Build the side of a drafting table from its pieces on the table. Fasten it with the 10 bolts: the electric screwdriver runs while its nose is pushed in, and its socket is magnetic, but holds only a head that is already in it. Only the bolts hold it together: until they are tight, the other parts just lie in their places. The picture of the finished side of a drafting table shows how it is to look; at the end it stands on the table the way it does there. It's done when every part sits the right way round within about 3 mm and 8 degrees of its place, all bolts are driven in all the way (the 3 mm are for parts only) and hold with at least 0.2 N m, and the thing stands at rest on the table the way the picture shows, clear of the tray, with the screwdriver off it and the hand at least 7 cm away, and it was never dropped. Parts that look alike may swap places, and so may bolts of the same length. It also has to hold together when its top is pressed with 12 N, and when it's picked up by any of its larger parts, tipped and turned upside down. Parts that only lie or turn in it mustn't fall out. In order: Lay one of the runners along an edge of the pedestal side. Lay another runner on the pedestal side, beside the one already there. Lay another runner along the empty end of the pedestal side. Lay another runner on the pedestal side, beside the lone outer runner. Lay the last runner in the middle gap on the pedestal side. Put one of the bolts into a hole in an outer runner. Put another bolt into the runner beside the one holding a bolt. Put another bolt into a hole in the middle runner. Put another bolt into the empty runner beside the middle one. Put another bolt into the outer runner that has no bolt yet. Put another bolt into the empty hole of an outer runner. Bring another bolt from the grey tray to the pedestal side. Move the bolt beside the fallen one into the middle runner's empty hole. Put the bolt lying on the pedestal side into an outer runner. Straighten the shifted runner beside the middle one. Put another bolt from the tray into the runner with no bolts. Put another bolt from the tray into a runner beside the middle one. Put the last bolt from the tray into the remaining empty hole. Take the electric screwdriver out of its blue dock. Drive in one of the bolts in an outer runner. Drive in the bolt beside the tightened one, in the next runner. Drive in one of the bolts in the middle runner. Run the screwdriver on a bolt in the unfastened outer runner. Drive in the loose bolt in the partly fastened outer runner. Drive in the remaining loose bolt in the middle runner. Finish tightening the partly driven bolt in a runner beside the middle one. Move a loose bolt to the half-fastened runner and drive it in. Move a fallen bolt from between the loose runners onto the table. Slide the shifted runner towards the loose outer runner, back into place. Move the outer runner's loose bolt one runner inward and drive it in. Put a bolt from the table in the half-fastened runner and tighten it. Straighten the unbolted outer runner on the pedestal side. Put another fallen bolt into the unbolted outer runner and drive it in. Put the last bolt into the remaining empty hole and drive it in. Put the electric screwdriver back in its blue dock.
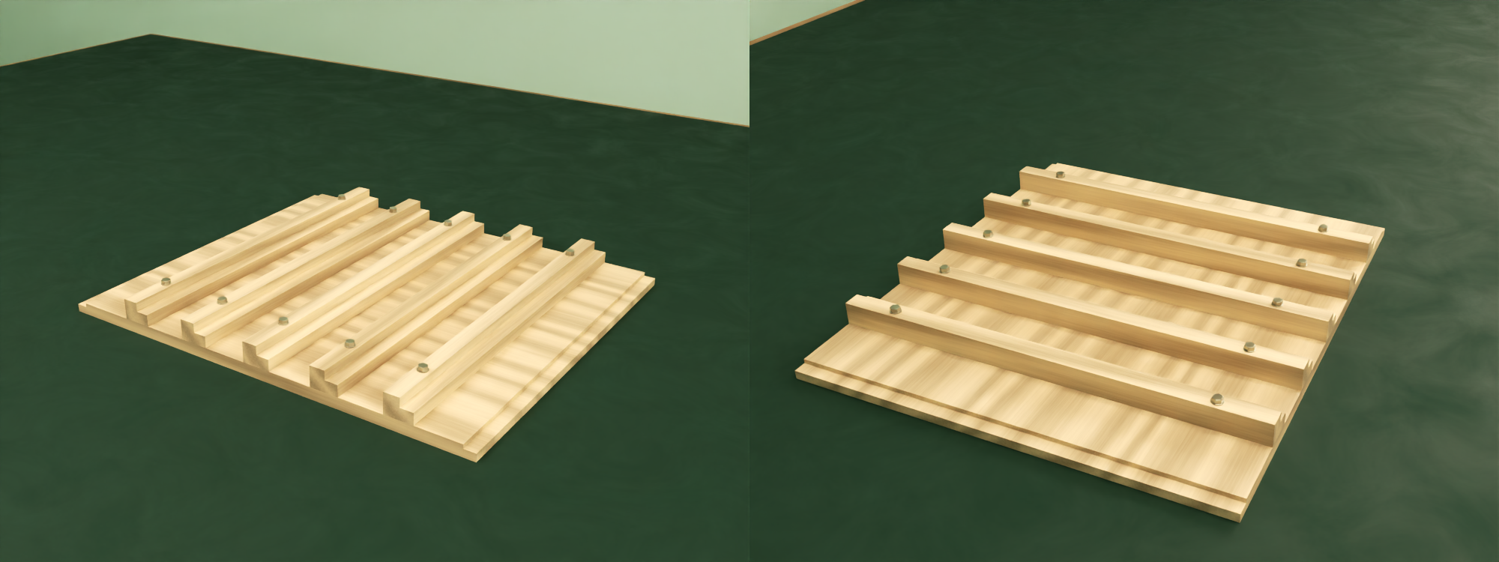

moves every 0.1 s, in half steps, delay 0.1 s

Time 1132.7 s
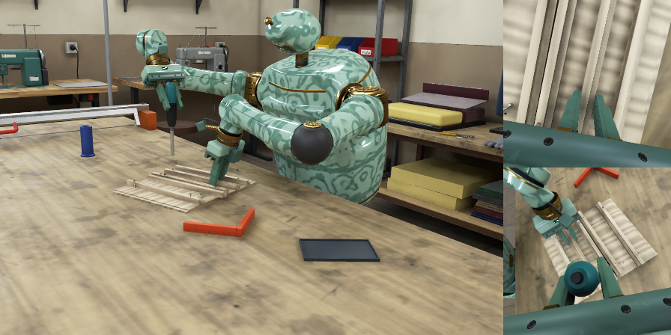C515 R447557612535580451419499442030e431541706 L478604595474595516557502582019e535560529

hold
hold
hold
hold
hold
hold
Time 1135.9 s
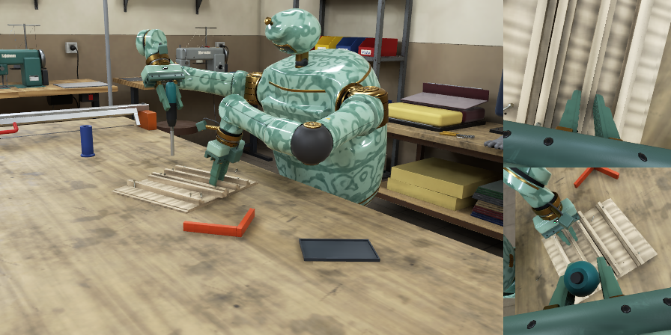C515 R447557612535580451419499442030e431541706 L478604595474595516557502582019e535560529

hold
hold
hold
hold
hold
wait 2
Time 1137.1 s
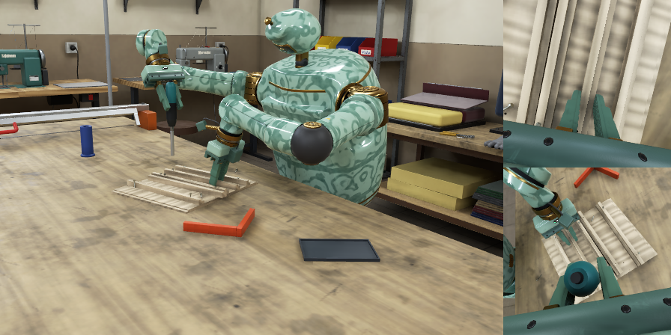C515 R447557612535580451419499442030e431541706 L478604595474595516557502582019e535560529

hold
hold
hold
hold
hold
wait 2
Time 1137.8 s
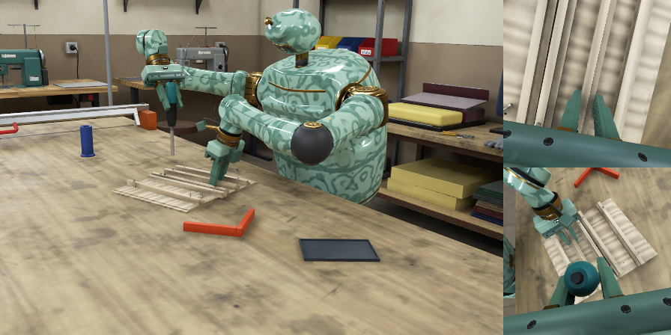C515 R447557612535580451419499442030e431541706 L478604595474595516557502582019e535560529

hold
hold
hold
R501504502
R501514502
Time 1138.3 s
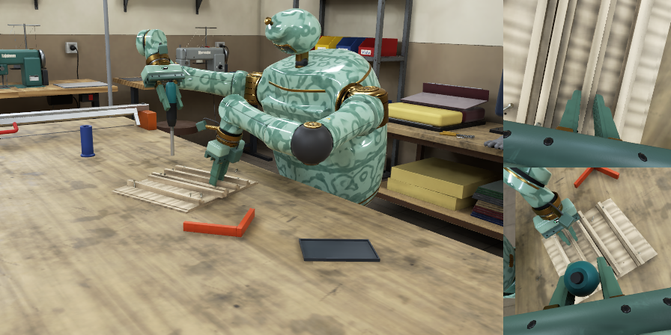C515 R447557612535580451419499442030e431541706 L478604595474595516557502582019e535560529

R501524502
R501528502
R498526501
R498518501
R501512502
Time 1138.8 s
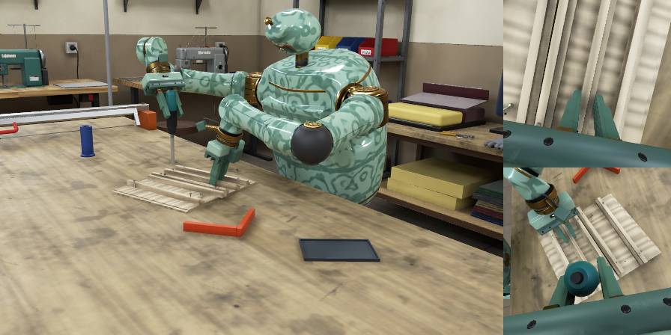C515 R446563612535580451419499442030e431544707 L478604595474595516557501582019e535560529

R501506502 L501506502
R500502500
L501508502
hold
hold
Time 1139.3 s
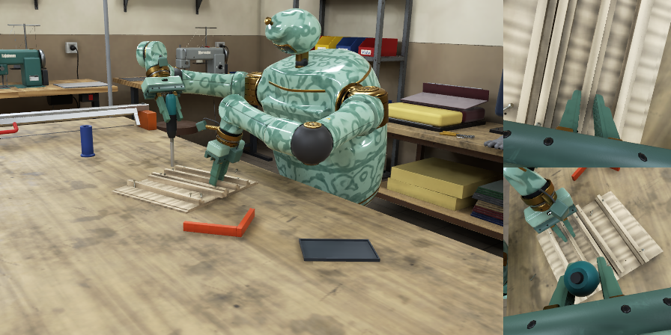C515 R446565612535580451419499442030e431545708 L478604595474595516557502582019e535560529

hold
hold
hold
hold
hold
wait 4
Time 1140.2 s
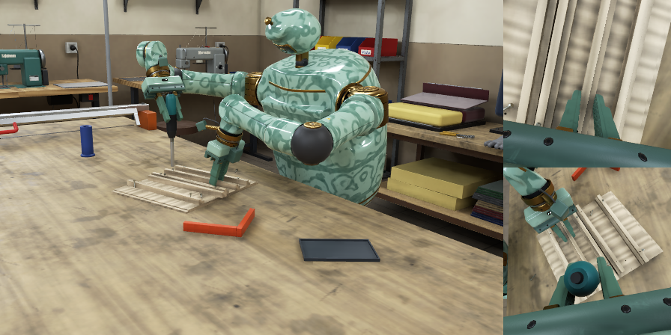C515 R446565612535580451419499442030e431545708 L478604595474595516557502582019e535560529

R501498502
hold
hold
hold
hold
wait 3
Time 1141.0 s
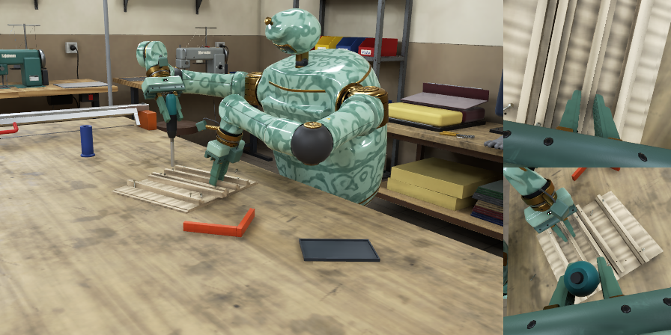C515 R446565612535580451419499442030e432545708 L478604595474595516557502582019e535560529

hold
hold
R501500502
R501504502
hold
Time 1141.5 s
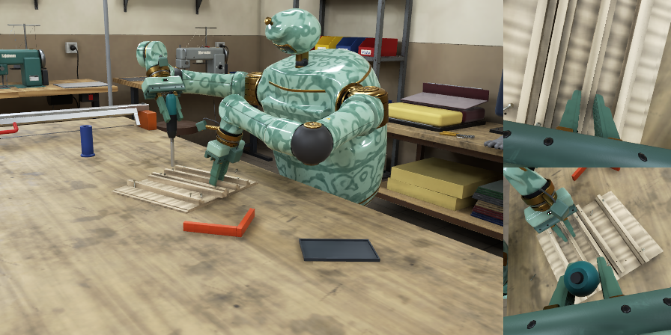C515 R447565612535580451419499442030e432545708 L478604595474595516557502582019e535560529

R500502500
R500502500
R500502500
R501502502
R501504502
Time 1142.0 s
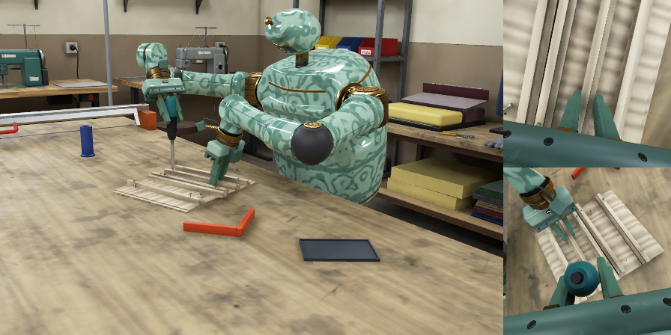C515 R446566612535580451419499442030e432546708 L478604595474595516557502582019e535560529

R501506502
R500506500
hold
hold
R500506500
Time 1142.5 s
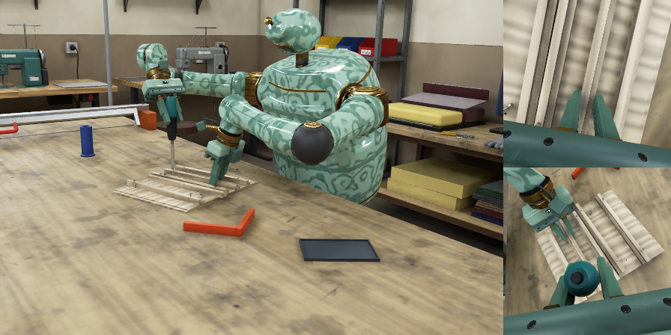C515 R446567612535580450419499442030e432546709 L478604595474595516557502582019e535560529

hold
hold
hold
hold
R500504500
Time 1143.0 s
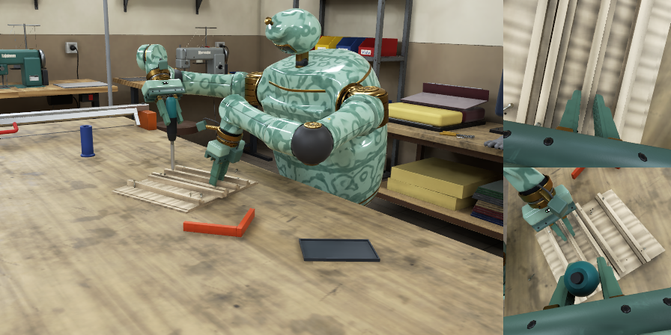C515 R446567612535579450419499442030e432546709 L478604595473595516557502582019e535560529

hold
hold
R500504500
R500506500
hold
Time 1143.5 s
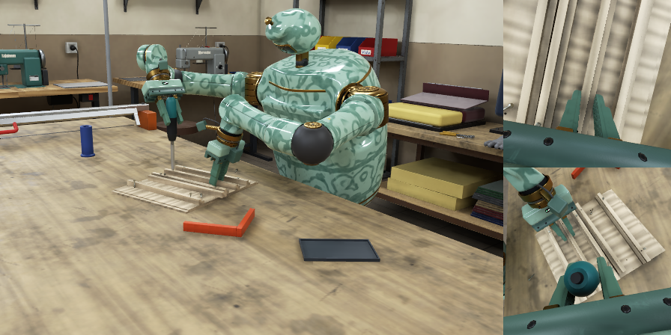C515 R446567612535579450419499442030e432546709 L478604595473595516557502582019e535560529

hold
hold
hold
hold
hold
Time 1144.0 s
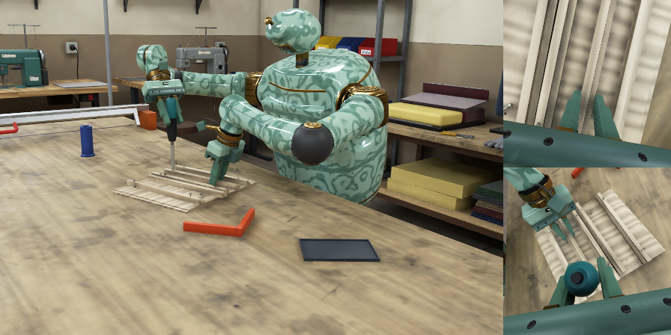C515 R446567612535579450419499442030e432547709 L478604595473595516557502582019e535560529

R500506500
hold
hold
hold
hold
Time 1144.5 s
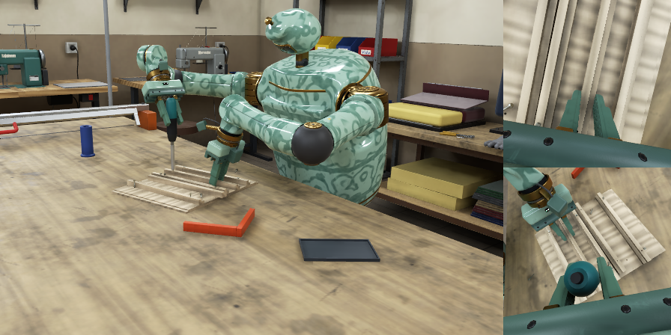C515 R446568612535579450419499442030e432547709 L478604595473595516557502582019e535560529

hold
hold
hold
hold
R500506500
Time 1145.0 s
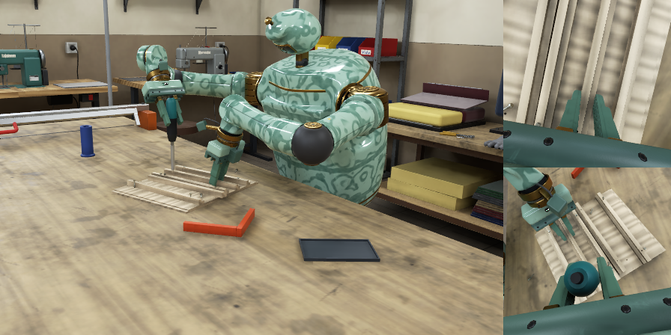C515 R446568612535579450419499442030e432547709 L478604595473595517557502582019e535560529

hold
hold
hold
hold
hold
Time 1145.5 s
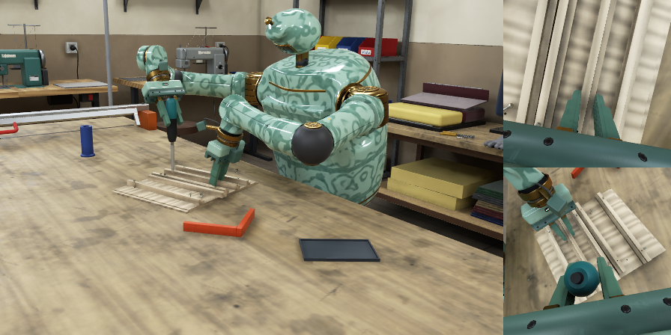C515 R446568612535579450419499442030e432547709 L478604595473595516557502582019e535560529

hold
hold
hold
Re497546481
hold
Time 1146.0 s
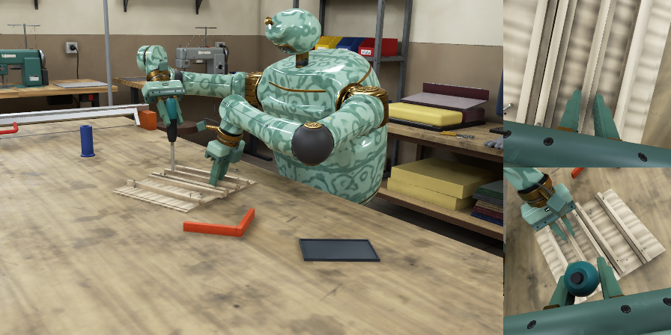C515 R447568612535579450419499441030e432547709 L478604595473595516557502582019e535560529

hold
R500504500
R502506499
hold
hold
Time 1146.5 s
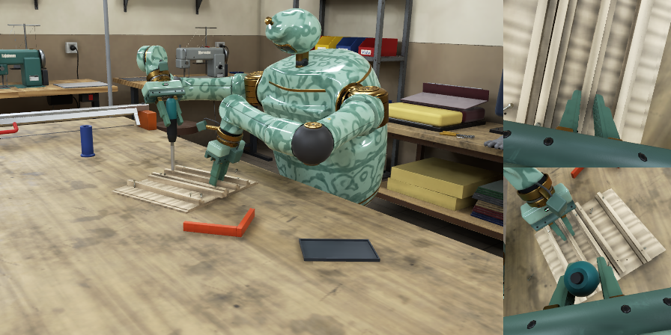C515 R447568612535580451419499442030e431553707 L478604595473595516557502582019e535560529

hold
R500506500
hold
hold
hold
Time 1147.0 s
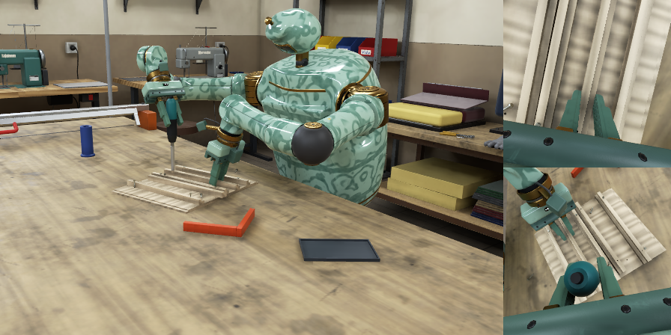C515 R447568612535580451419499442030e431553707 L478604595473595517557502582019e535560529

hold
hold
hold
hold
hold
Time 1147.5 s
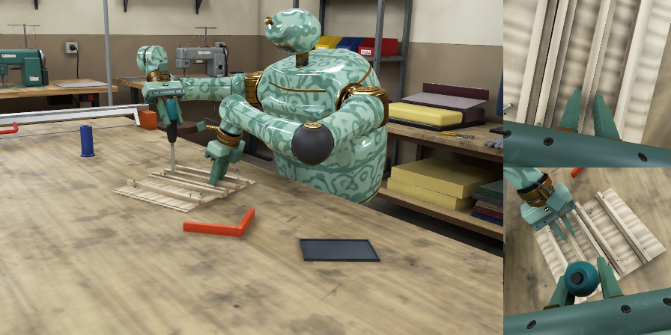C515 R447568612535580451419499442030e431553707 L478604595473595517557502582019e535560529

R500506500
hold
hold
hold
hold
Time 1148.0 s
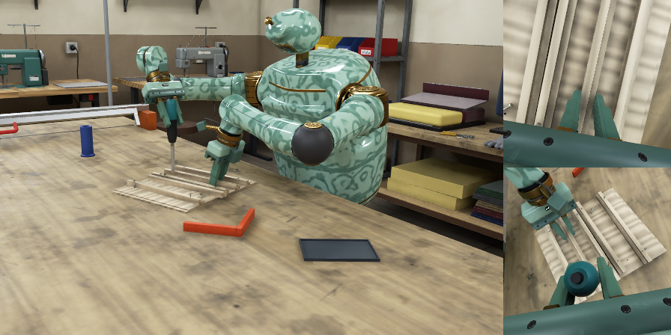C515 R447568612535580451420499441030e431553706 L478604595473595517557502582019e535560529

hold
hold
hold
hold
Re501510497
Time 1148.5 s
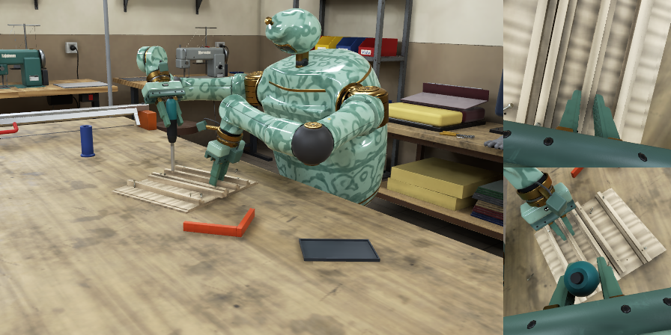C515 R447568612535580450419499441030e431553707 L478604595473595517557502582019e535560529

hold
hold
hold
hold
hold
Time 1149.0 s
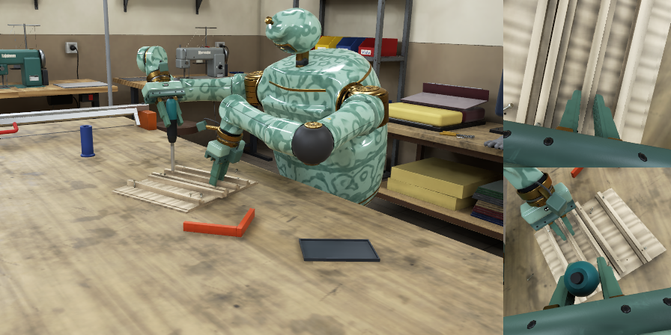C515 R447568612535580450419499441030e431554706 L478604595473595517557502582019e535560529

hold
hold
hold
hold
hold
hold
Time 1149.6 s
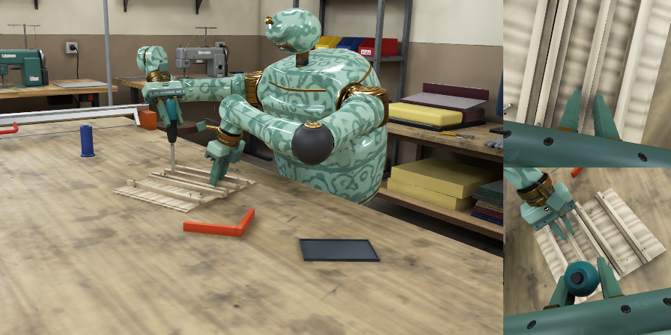C515 R447568612535580450419499442030e431554706 L478604595473595517557502582019e535560529

hold
hold
hold
hold
hold
hold
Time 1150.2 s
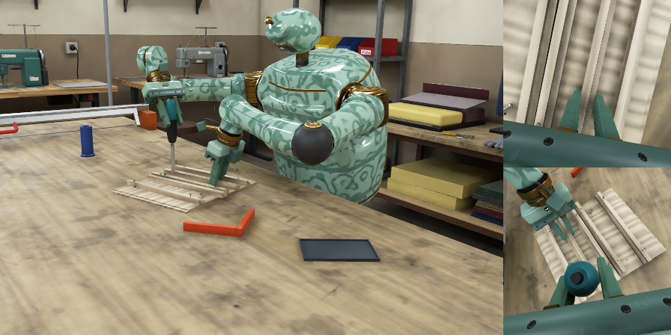C515 R447568612535580450419499442030e431554706 L478604595473595517557502582019e535560529

hold
hold
hold
hold
hold
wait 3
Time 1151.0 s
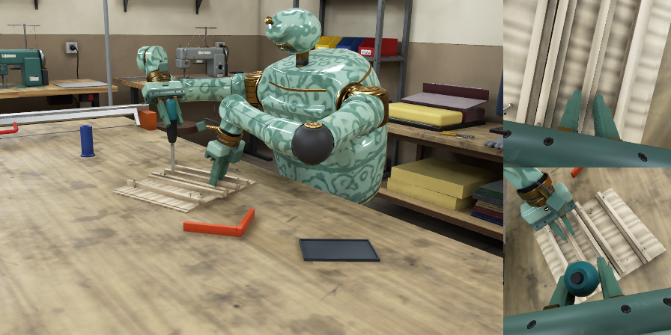C515 R447568612535580450419499442030e431554706 L478604595473595517557502582019e535560529

hold
hold
hold
hold
hold
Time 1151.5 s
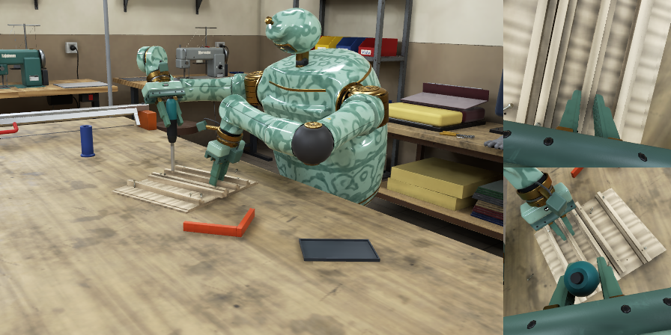C515 R447568612535580450419499442030e431554706 L478604595473595517557502582019e535560529

hold
hold
hold
hold
hold
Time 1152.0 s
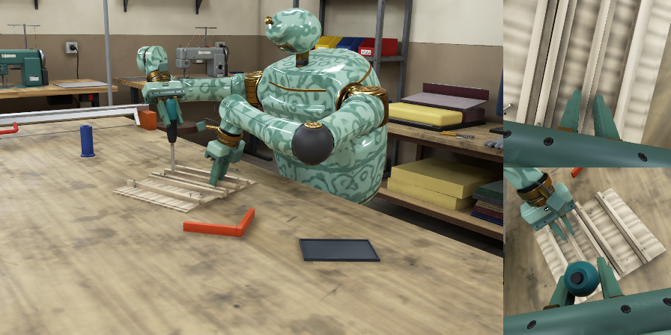C515 R447568612535580450419499442030e431554706 L478604595473595517557502582019e535560529

R500504500
R500500500
R500494500
R500484500
R500472500
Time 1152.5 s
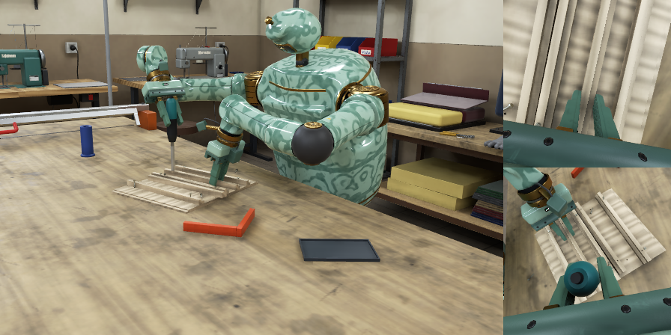C515 R447568612535580451419499442030e431553706 L478604595473595517557502582019e535560529

R503460501
R501460497 L501508502499500498504
R494456492
R485456481 L501506502499500498515
R475466463 L501504502500500500508
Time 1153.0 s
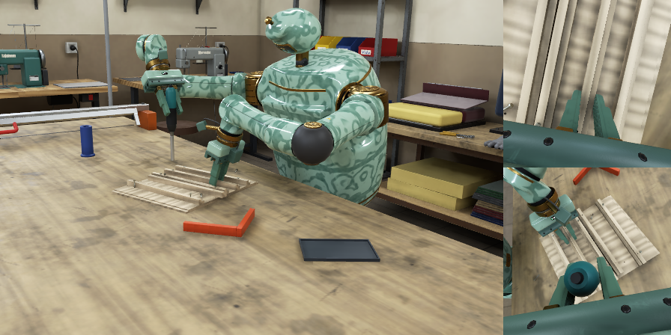C515 R446559611535580451419499442030e431549703 L478604595473595516557502582019e535560529

R469480454 L498502497500500500495
R474490457 L499494498
R482494473 L500482500
R492496488 L501462502
L503450501500502500500
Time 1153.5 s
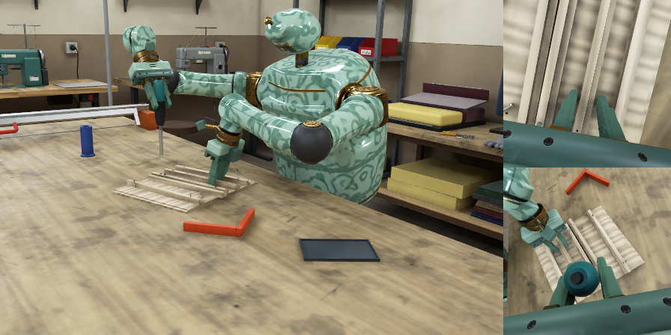C515 R440554602535580451419500441030e430544693 L478603595474595516557502582028e535559529

L499446496497508499500
L496452486493520500503
L492470474488538501500
L489486462484552501489
L486498454481562501500
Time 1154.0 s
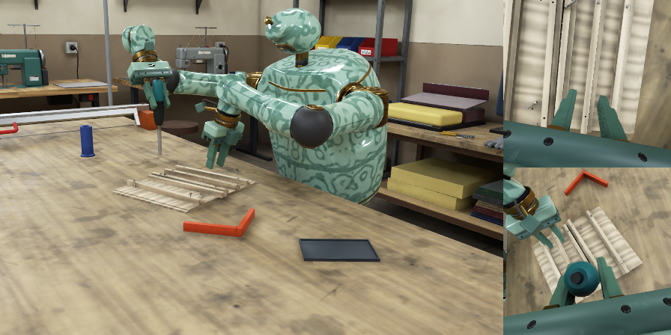C515 R439554602535580451419499442030e430544692 L477591592476596515569506572031e534549529

L485502452479566502494e503476498
L485502452480568499500
L485502450482570498500
L485500450483570500500
L487500451484570498500
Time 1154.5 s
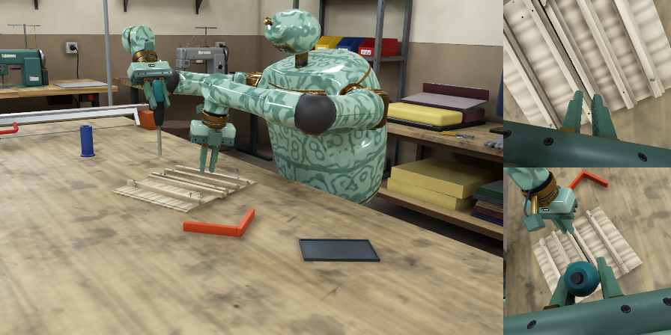C515 R439554602535580451419499442030e430544692 L472591579484598511597514519015e536542528

L485500452485570496500
L485500452485570496500
L485500452488572496500
L485500452489572495500
L485500452489568495500
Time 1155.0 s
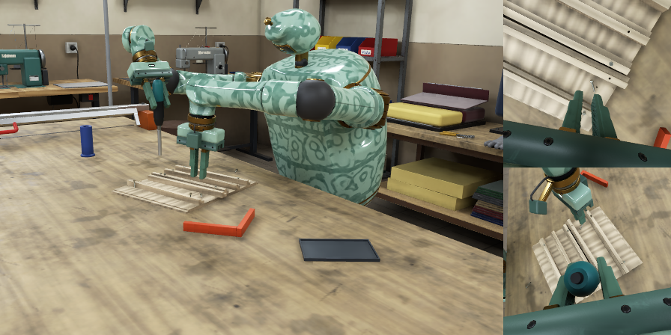C515 R439554602535580451419499442030e430544692 L467591566492599506589510455015e535535530

L487500458491562494500
L492500470494546494500
L495500482495530496500
L499498491
hold
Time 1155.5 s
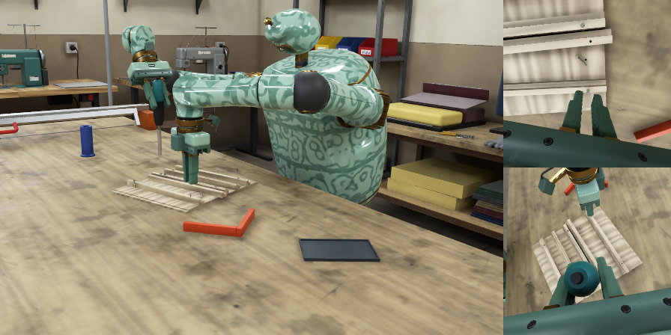C515 R439554602535580451419499442030e430544692 L463592557499600502558502419015e532532533

hold
hold
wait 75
L501500502
L501504502
L503512501
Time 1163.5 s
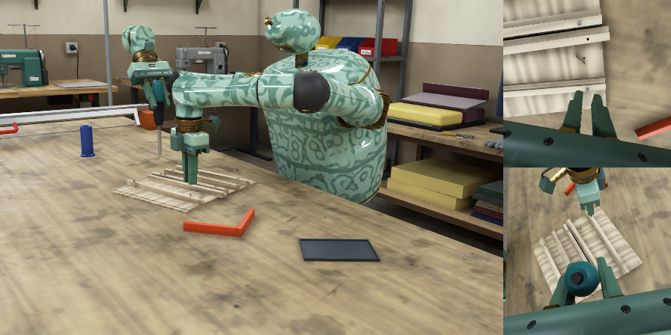C515 R439554602535580451419499442030e430544692 L463592557499600501557502418015e532532533

L503520501
L503526501
L501524502
L501518502
L502512499
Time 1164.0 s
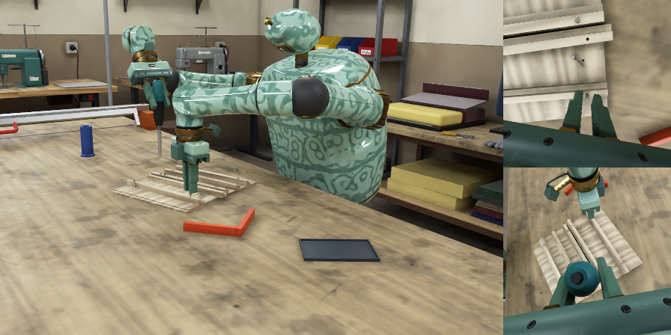C515 R439554602535580451419499442030e430544692 L463598557499600501557502418015e532535532

L502508499
L500506500
L501504502
hold
hold
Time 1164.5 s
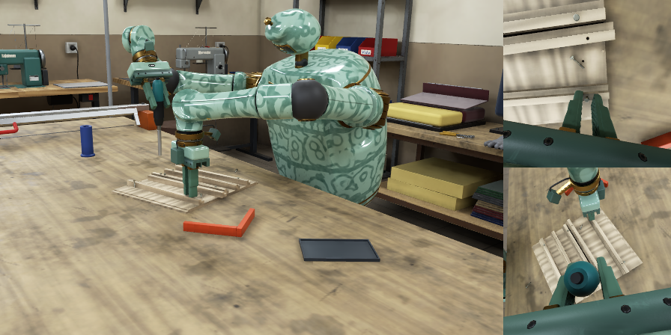C515 R439554602535580451419499442030e430544692 L463600557499600501557502418015e531536532

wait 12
L501498502
hold
hold
L500498500500500500495
hold
L501498502500500500497
hold
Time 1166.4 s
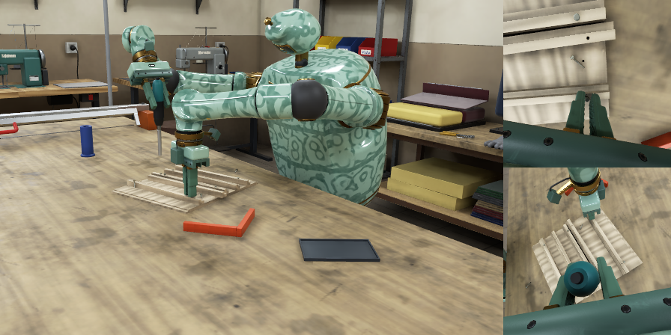C515 R439554602535580451419499442030e430544692 L463600557499600502557502418006e531536532

hold
hold
L501500502500500500497
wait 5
L501498502
hold
hold
L503496501
hold
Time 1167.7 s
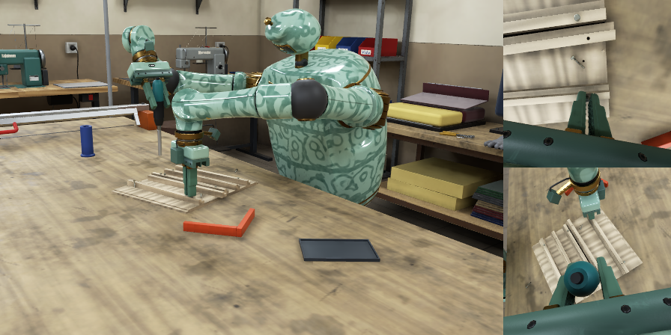C515 R439554602535580451419499442030e430544692 L463600557499600501557502418006e531536532

hold
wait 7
L501496502
L501494502
hold
hold
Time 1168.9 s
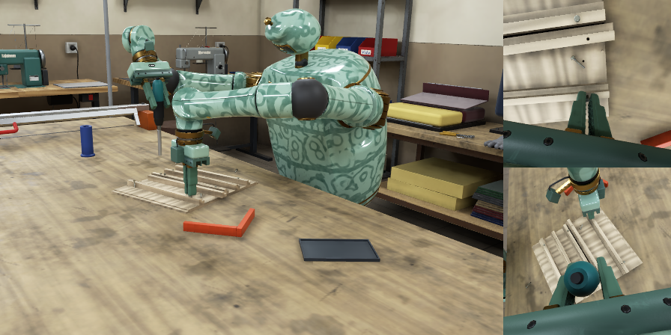C515 R439554602535580451419499442030e430544692 L463599557499600501557502418006e531536532

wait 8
L500496500
L501494502
L501492502
L503492501
L502490499
L503490501
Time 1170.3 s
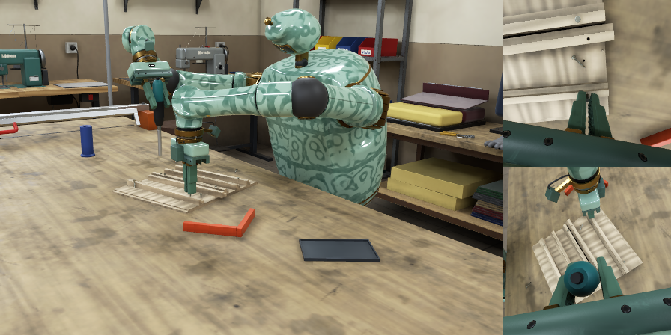C515 R439554602535580451419499442030e430544692 L463598557499600501557502418006e531535533

L501488502
L501488502
L501484502
L503480501
L502480499
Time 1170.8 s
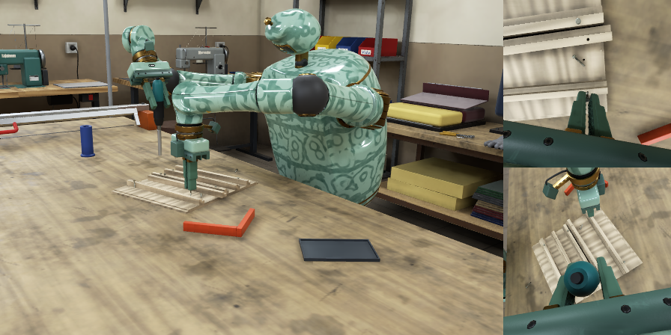C515 R439554602535580451419499442030e430544692 L463595557499600502557502418006e532533533

L500482500
L501488502
hold
hold
hold
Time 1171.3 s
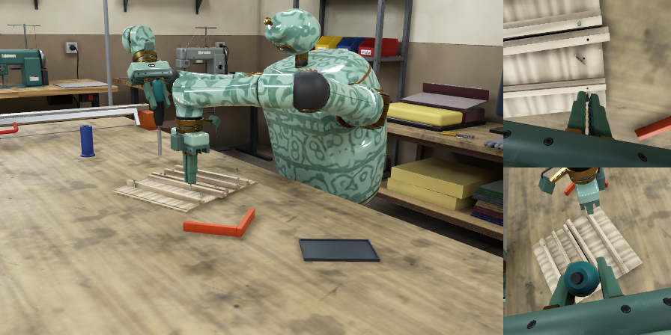C515 R439554602535580451419499442030e430544692 L463592557499600502557502418006e532531533

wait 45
L501496502
L502490503
L504482507
L513472515
L522464529503500501500
L532458544
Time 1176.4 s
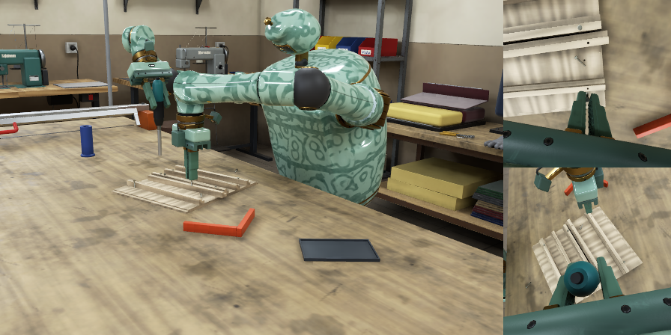C515 R439554602535580451419499442030e430544692 L464589559499600501557502418006e533529533

L539460558503500501500
R501498502 L547474570
L554494577503500501500e504506495
L554514577504500499500
L548532571
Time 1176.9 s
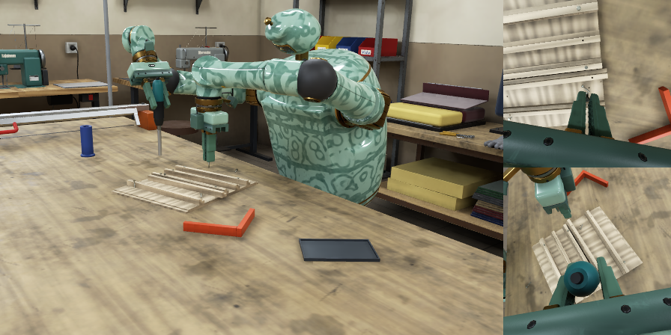C515 R439554602535580451419499442030e430544692 L475581574498600503557504418006e536526532

L538542556
L529542543504502499500
L521536527
L513528515
L507516507
